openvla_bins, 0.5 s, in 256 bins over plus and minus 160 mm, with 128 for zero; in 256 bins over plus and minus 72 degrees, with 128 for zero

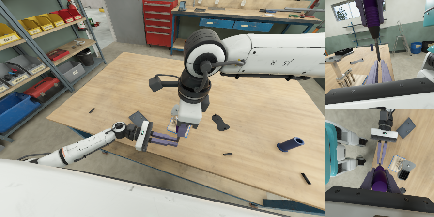R 67 69 387, 0 62 78, 18 -77 61, 37. L 56 154 497, 98 21 0, -17 77 -61, 11. Base. Head 10 51. Camera 583, 0 -62 -78

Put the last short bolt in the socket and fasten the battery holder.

127 118 115 128 128 128 0 128 128 128 128 128 128 23 128 128 128 128 128
